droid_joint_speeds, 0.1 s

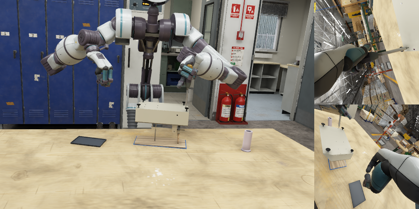R joints 38 56 -14 123 62 -78 8, 600 -299 274, 0 0 -100, 87 50 0, 0, tips 24 45 133, 27 71 135, 8 54 93. L joints 60 42 -53 126 -5 -68 -10, 738 136 349, 80 49 -35, -55 83 -10, 0, tips 85 -117 98, 31 -42 84, 7 -45 73. Torso joints 518. Base. Camera 1963 -282 532, -95 18 -24, 17 98 6

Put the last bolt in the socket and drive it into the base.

[0.00, 0.00, 0.00, 0.00, 0.00, 0.00, 0.00, 1.00, 0.000, 0.000, 0.000, 0.000, 0.000, 0.000, 0.000, 0.000, 0.000, -0.04, 0.01, -0.01, 0.01, -0.04, 0.01, 0.02, 1.00, 0.000, 0.000, 0.000, 0.000, 0.000, 0.000, 0.000, 0.000, 0.000, 0.000, 0.000, 0.000, 0.00]
